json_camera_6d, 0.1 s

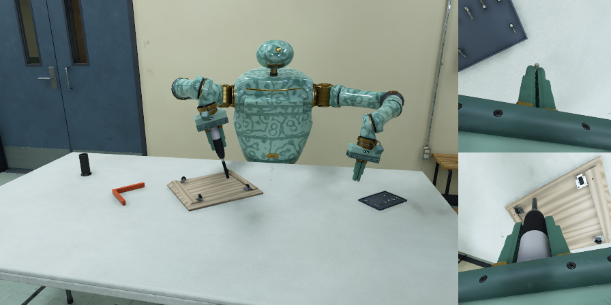R -38 -27 1255, 26 91 33, -95 30 -9, 31. L 477 94 1316, -19 95 24, -98 -21 6, 2. Base. Camera 578, -2 -95 -30
{"right": {"position": [-0.038, -0.027, 1.255], "rotation": [0.181, 0.291, -0.940, -0.949, 0.302, -0.089], "gripper": 0.031}, "left": {"position": [0.477, 0.094, 1.316], "rotation": [-0.102, 0.223, -0.970, -0.977, -0.207, 0.056], "gripper": 0.002}, "base": [0.000, 0.000, 0.000]}

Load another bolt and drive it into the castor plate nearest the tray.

{"right": {"position": [0.018, -0.037, 1.263], "rotation": [0.179, 0.284, -0.942, -0.895, 0.444, -0.036], "gripper": 0.000}, "left": {"position": [0.420, 0.087, 1.322], "rotation": [-0.387, 0.074, -0.919, -0.863, -0.381, 0.332], "gripper": 0.000}, "base": [0.000, 0.000, 0.000]}
